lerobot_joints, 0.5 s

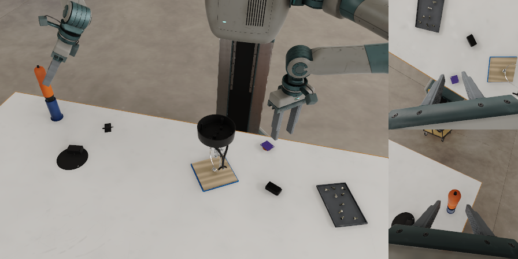R joints 114 91 -120 128 -127 96 -73, 436 -629 955, 20 -53 -82, -94 -34 0, 76. L joints 91 46 -103 132 -98 80 129, 449 194 883, 0 0 -100, 67 -74 1, 51. Torso joints 688. Base. Camera 1274 125 1626, -71 -19 -68, -26 97 -1
{"right_j1.pos": 113.8, "right_j2.pos": 90.9, "right_j3.pos": -119.7, "right_j4.pos": 128.1, "right_j5.pos": -127.3, "right_j6.pos": 96.0, "right_j7.pos": -73.0, "right_grip.pos": 59, "left_j1.pos": 91.2, "left_j2.pos": 45.8, "left_j3.pos": -102.9, "left_j4.pos": 131.7, "left_j5.pos": -97.9, "left_j6.pos": 80.1, "left_j7.pos": 129.0, "left_grip.pos": 40, "t1.pos": 688.3, "forward.pos": 0.0, "left.pos": 0.0, "turn_left.pos": 0.0}

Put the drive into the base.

{"right_j1.pos": 113.8, "right_j2.pos": 90.9, "right_j3.pos": -119.7, "right_j4.pos": 128.1, "right_j5.pos": -127.2, "right_j6.pos": 96.0, "right_j7.pos": -73.0, "right_grip.pos": 59, "left_j1.pos": 86.9, "left_j2.pos": 40.5, "left_j3.pos": -103.7, "left_j4.pos": 134.0, "left_j5.pos": -103.1, "left_j6.pos": 80.3, "left_j7.pos": 142.2, "left_grip.pos": 40, "t1.pos": 688.3, "forward.pos": 0.0, "left.pos": 0.0, "turn_left.pos": 0.0}
